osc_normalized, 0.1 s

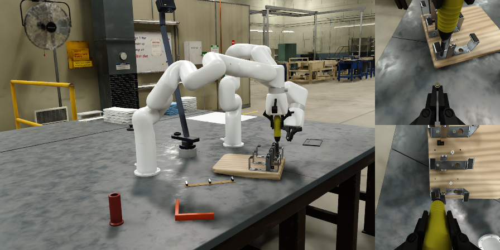R 463 168 204, 3 0 -100, -90 -43 -3, 33. L 458 297 118, 11 -60 -79, -98 -17 0, 3. Camera 1361 -1286 538, -71 68 -19, 69 72 -4

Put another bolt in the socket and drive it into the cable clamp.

[0.000, -0.001, 0.019, 0.000, 0.000, 0.000, 1.00, 0.000, 0.000, 0.000, 0.000, 0.000, 0.000, 1.00]
